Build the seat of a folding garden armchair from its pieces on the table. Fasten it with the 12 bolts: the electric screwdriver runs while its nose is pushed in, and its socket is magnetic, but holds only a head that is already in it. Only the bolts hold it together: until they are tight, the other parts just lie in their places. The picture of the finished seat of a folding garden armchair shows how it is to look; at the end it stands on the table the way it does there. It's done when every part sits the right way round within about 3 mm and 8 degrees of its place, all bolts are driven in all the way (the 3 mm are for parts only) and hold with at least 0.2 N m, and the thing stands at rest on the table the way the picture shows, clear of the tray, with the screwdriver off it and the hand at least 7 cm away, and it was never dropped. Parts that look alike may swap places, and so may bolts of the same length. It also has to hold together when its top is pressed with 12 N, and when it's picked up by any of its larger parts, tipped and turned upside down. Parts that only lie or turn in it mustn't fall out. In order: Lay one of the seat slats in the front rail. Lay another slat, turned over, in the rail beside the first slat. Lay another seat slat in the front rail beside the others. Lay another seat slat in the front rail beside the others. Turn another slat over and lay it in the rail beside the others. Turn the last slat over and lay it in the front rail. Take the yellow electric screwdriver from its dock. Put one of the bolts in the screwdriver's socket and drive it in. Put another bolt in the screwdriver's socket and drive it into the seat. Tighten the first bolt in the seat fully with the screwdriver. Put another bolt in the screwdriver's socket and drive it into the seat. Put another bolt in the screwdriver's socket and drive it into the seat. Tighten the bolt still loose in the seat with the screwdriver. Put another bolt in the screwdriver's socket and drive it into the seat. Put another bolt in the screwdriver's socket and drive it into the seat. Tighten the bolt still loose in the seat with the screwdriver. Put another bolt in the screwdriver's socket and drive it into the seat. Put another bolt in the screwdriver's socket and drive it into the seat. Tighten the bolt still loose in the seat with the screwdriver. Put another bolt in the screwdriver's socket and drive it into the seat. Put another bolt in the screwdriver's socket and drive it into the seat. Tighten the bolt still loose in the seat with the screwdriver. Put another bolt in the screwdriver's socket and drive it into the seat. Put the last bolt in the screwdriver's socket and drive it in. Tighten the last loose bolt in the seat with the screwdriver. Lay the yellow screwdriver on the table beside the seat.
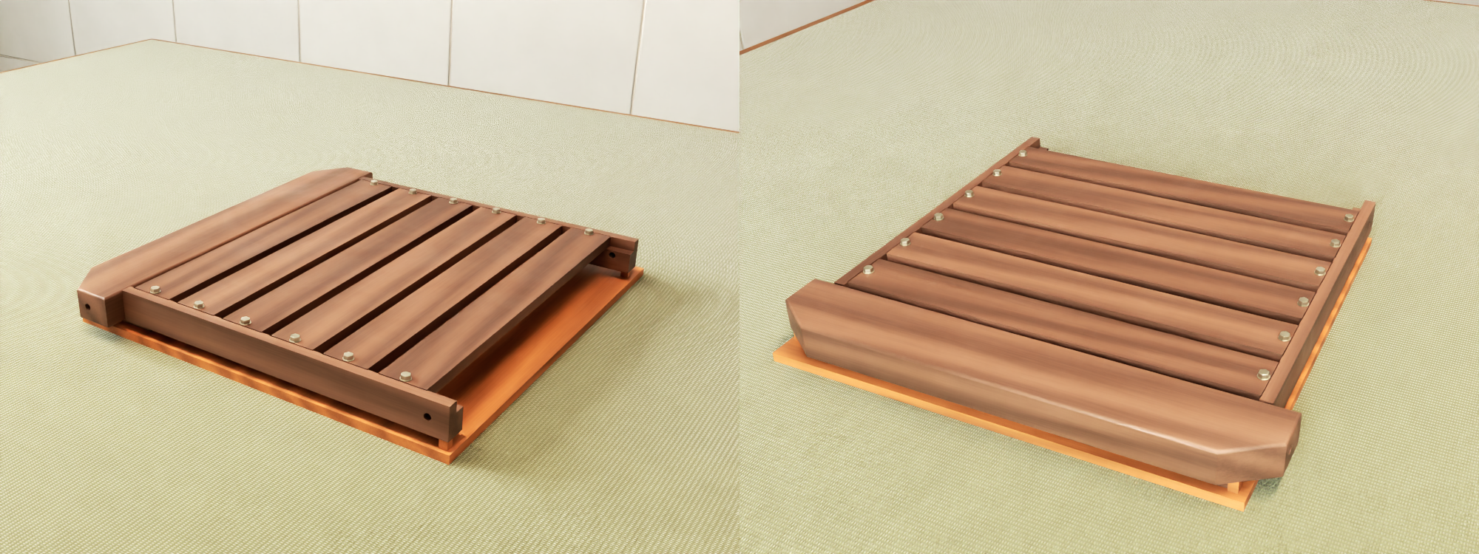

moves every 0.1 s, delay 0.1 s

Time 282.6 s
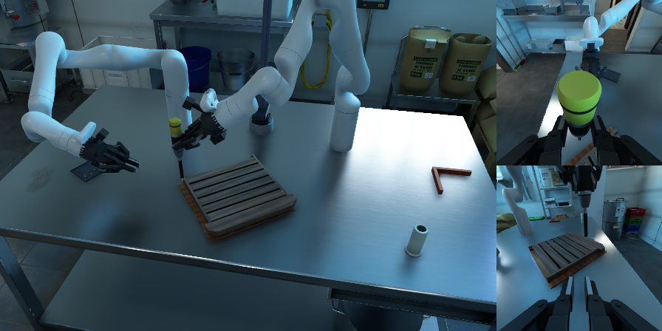C538 R407695498590541483478508403015e330629584 L455665481419559508510501599031e556572527

R465507519509503516500 L534527486501501500500
R467508519509503517500 L526528489
R468506519509503517500 L517528493
R469505519509504516500 L507525498
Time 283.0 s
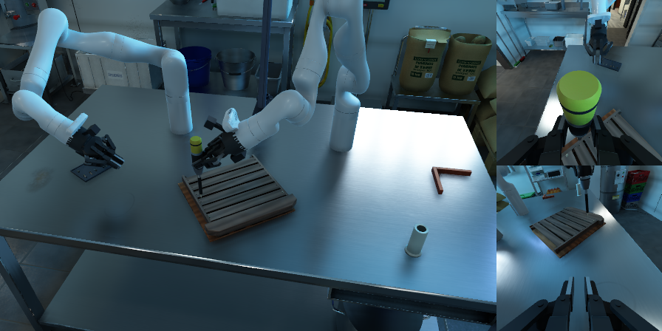C538 R393698507577563486471514405015e336612588 L466676476419558509511500599031e560576518

R469506520508504516500 L503520498
R470507521508504517500 L501514500
R471508521507505517500 L500508500
R470509520507505517500 L500503501
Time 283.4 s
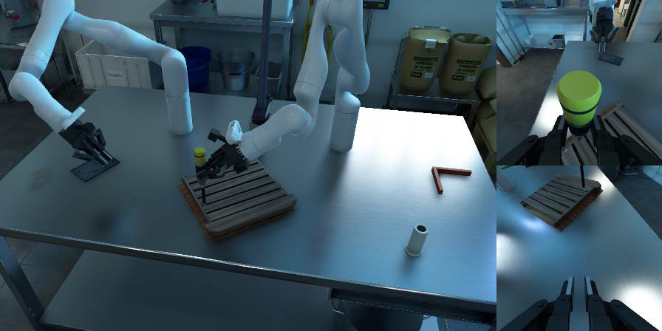C538 R380701515559580489460517410015e345597591 L467683476419558509511500599031e559579515

R468509519507505517500
R468507518507505517500
R468507520506506517500
R468507519505506517500
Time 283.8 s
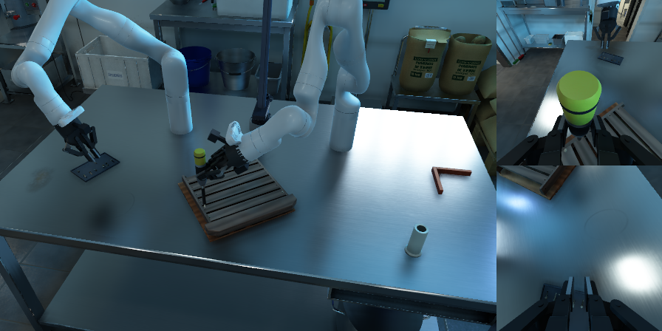C538 R366704523537593493449514415015e354586592 L467683476419559509511500599031e559579515

R467508521505506517500
R465511521505506517500 L500500499
R463514521505507517500
R468519518504506516500 L500500500
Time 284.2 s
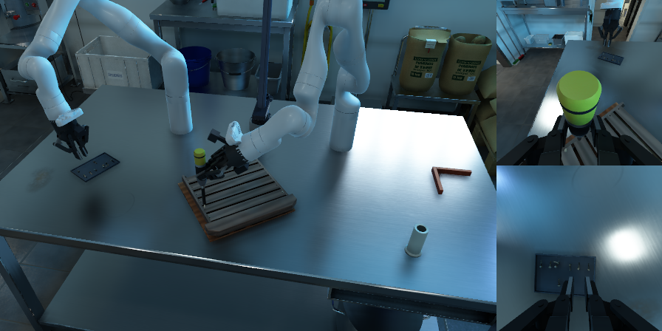C538 R351709532514599498439507421015e361579591 L467684476419559509511500599031e559579515

R475523514503505514500
R485523509502503509500
R493519504501501505500
R498514500
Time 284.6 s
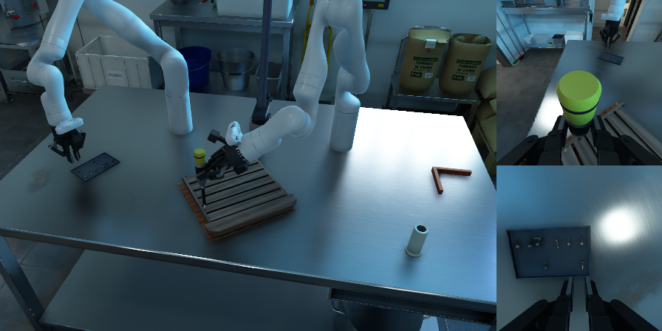C538 R343718536500600501435501424015e363579585 L467684476419559509511500599031e559579515

R501508499
R501503500
R501501500
hold
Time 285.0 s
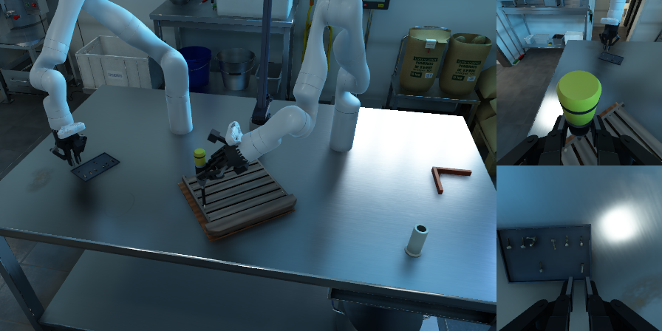C538 R343721536499600501435500424015e362580584 L467684476419559509511500599031e559579515

hold
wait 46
R500501499 L501500500
R501503499 L501501500
R502505498 L501502500
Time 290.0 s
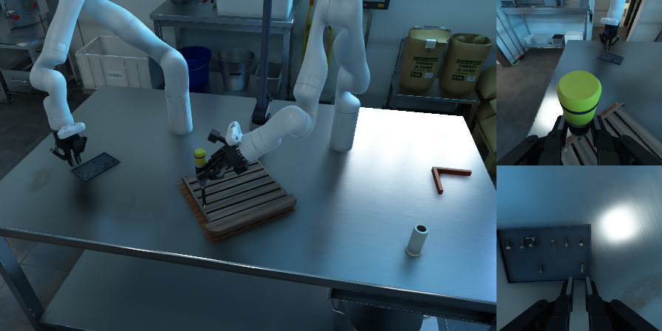C538 R343721536499600501435500424015e362580583 L467684476419559509511500599031e559579515

R503506499 L501502500
R502506498500499500500 L501502500
R501506499 L500503499
R501506499 L500503500
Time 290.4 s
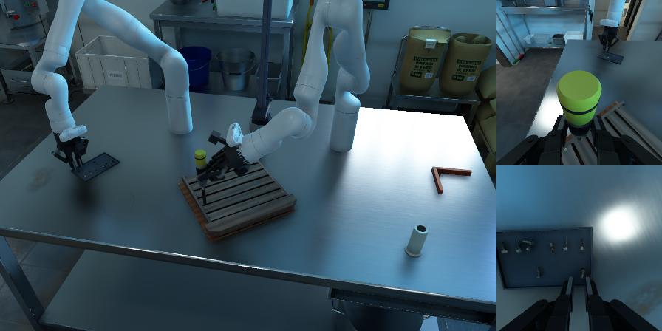C538 R344724535499600501436500424015e361582582 L467685476419559509511500599031e559580514

R501505500 L500502500
R500503500 L500501501
R499501500 L500501501
R500501500 L499500502
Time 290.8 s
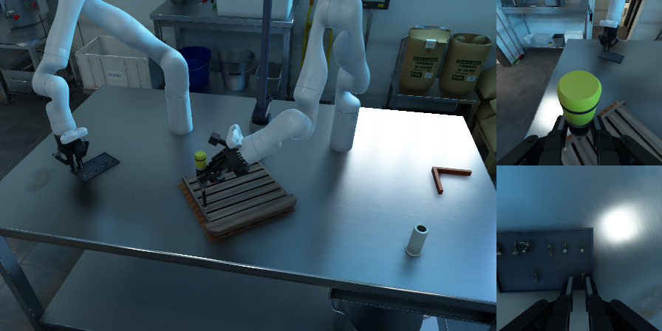C538 R344725535499600501436500424015e361582581 L467686476419558509511500599031e559580514

R500501500 L499500500
R500500500500500500494
L501499498
L502499498
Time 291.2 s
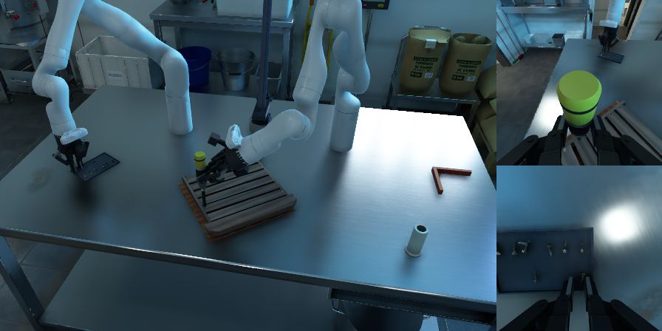C538 R344725535500600501436500424015e360583581 L467686476419559509511500599031e558580513

R500500500 L502500499
R500501500 L501500501
R501502500 L499500503
R501502500
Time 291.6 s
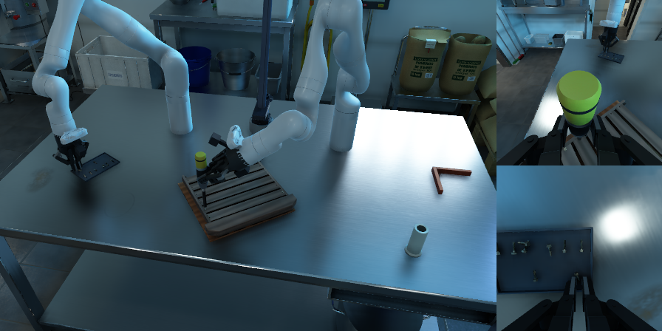C538 R344726535499600501435500424008e360583581 L467686476419558509511500599031e559580513

R500502500 L498499501
L499499499
R500501500 L499500498
R500500500500500500495 L501500497
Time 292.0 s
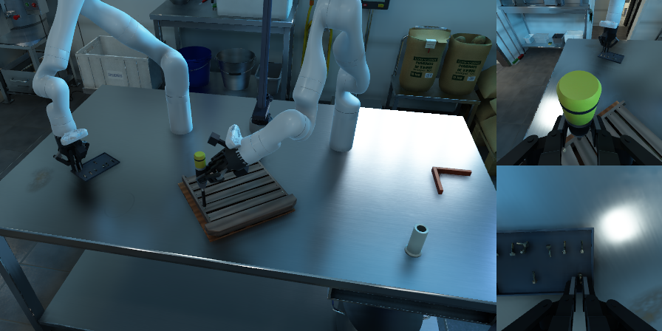C538 R344726535500600501436500424008e360583580 L467686476420559509511500599031e558581513

L502501498
hold
R500500500500500500494 L501500501
hold
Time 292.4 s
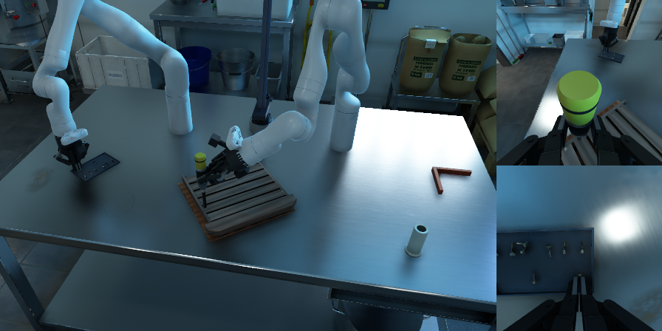C538 R344726535500600501436500424002e360583580 L467687476419559509511500599031e558581513

L500499501
hold
hold
hold
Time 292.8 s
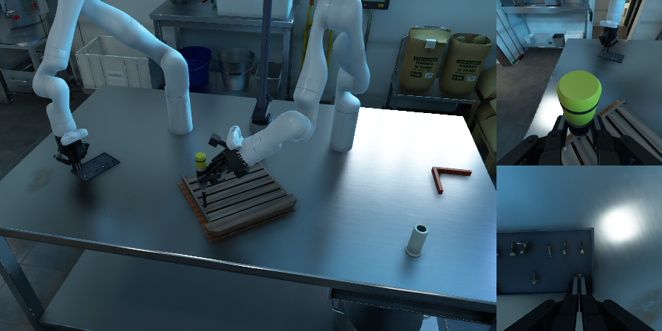C538 R344726535500600501436500424002e360583580 L467687476419559509511500599031e558581513

hold
hold
hold
hold
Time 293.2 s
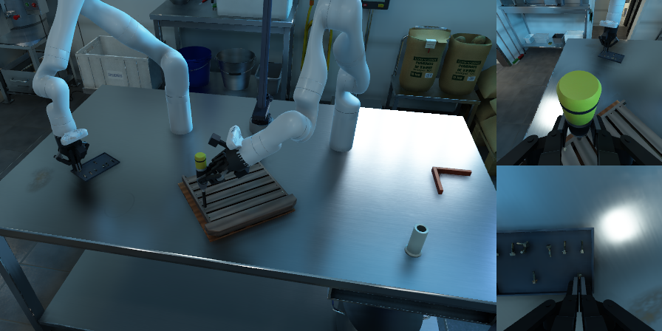C538 R344726535500600501436500424002e360583580 L467687476419559509511500599031e558581513

hold
hold
hold
R500499500
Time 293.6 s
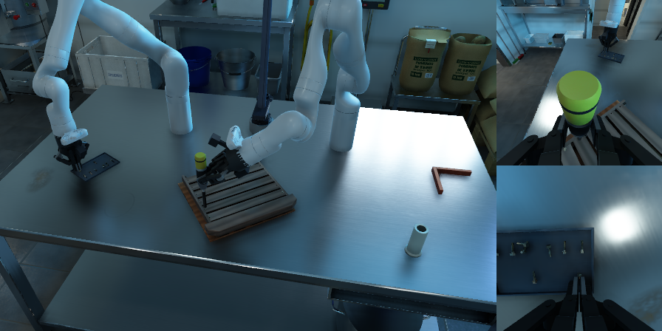C538 R344726535500600501436500424002e360583580 L467687476419559509511500599031e558581513

R500496500e498500505 L500500500
R499493500 L500501501
R499491500 L499501501
R500488500 L499502501
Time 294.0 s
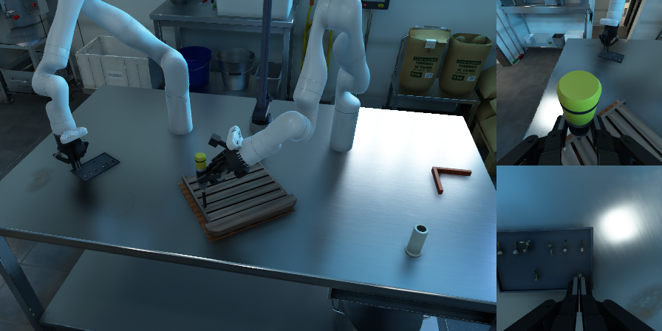C538 R344724535499600501436500424002e360582582 L467687476419559509511500599031e558581513

R501484500 L500502501
R501476500500499498500
R504468497499498495500 L501502500
R514465491498496489500
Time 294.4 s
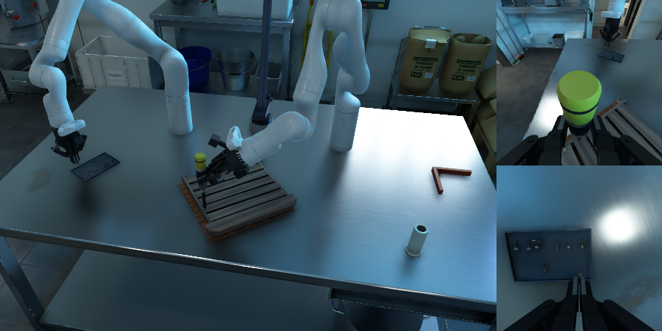C538 R345714535502600500437501423002e363578588 L467688476419558509511500599031e558581513

R526468485497495484500 L501502499
R534476480496494482500
R538486478495493481500 L502502498
R539493478495493481500 L502502498
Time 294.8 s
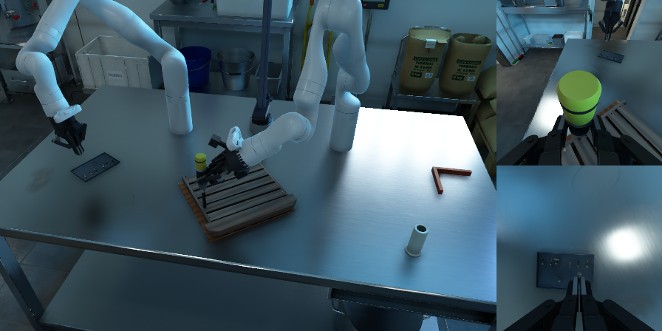C538 R358703527525597496445510417002e359581593 L467688476419558509511500599031e558581512

R537497479495494481500 L502502497
R536497479494494482500
R535498480493494482500 L502502499
R534497479493494482500
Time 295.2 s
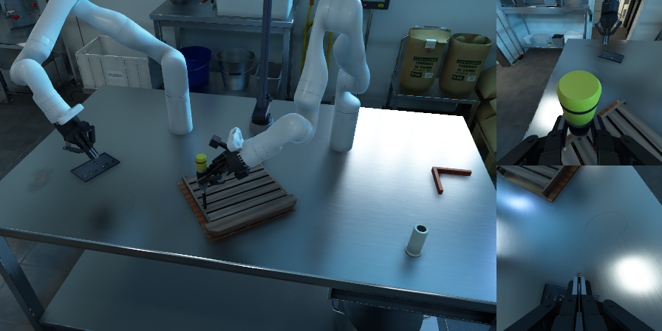C538 R373701519549587491456516412002e349591592 L467688476419558509511500599031e559582512

R533498480493495482500 L501502500
R533497479492495483500 L501502501
R533497479492495483500 L501503502
R532496479492495483500 L502506502
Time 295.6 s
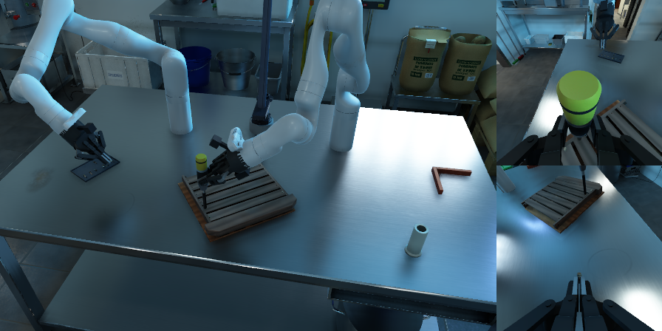C538 R387700510569571487467515407002e340605589 L467688476419558509511500599031e559582512

R533497481492496482500 L502507501
R533496480491497483500 L502507500
R534495480491497483500
R535496479491497483500 L501506501
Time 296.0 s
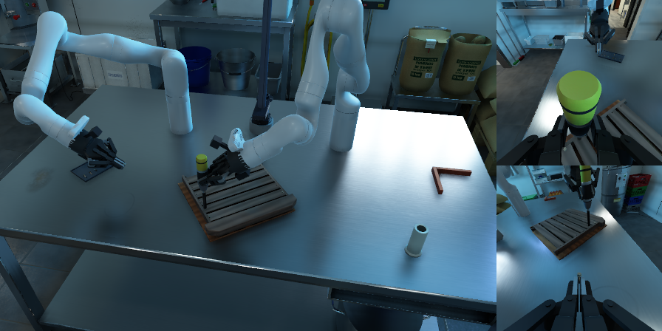C538 R401698502585550485476511403002e332623585 L468688476419557509511500599031e559582511

R537498479491497483500
R541499479490498483500
R544500482490499484500 L501506501
R542501486492499487500
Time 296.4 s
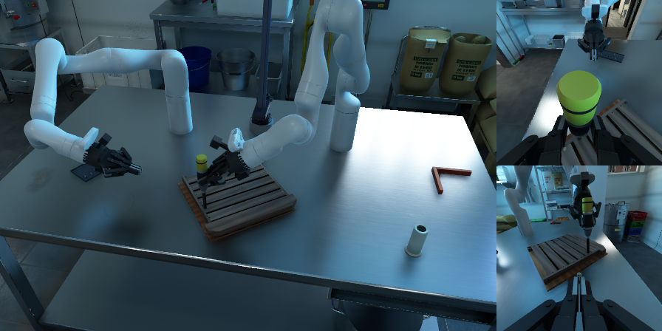C538 R419697493595526483482502402002e329644577 L467689476419558509511501599031e559582511

R536501489495500491500
R529501493497500495500 L500506501
R521502496
R513502498 L501506501
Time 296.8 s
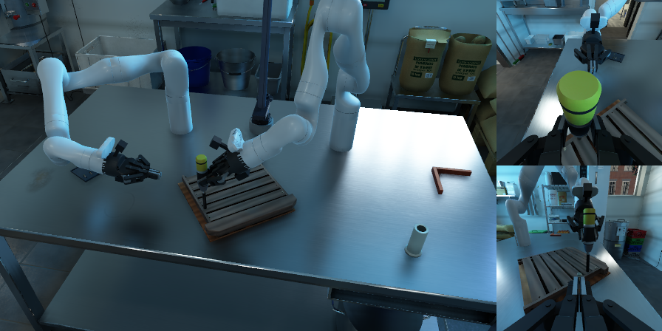C538 R431697490597516482482499402002e330654572 L467689476419558509511500599031e559582511

R507501499
R502501499
hold
hold
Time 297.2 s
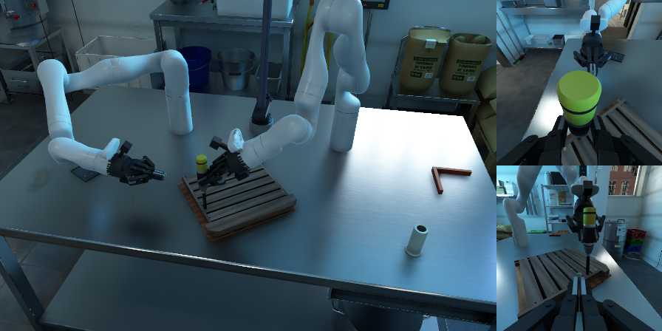C538 R433698489597516482482499402002e330654572 L467689476419558509511500599031e559582511

L502506500
R500500500 L502506501
hold
hold
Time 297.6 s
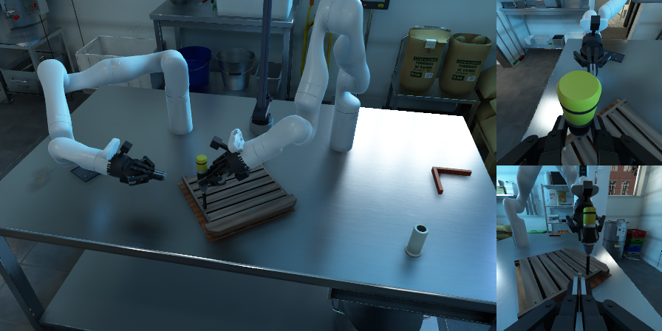C538 R433698489597516482482499402002e330654572 L467689476419557509511501599031e559582511

L501505501
hold
hold
hold
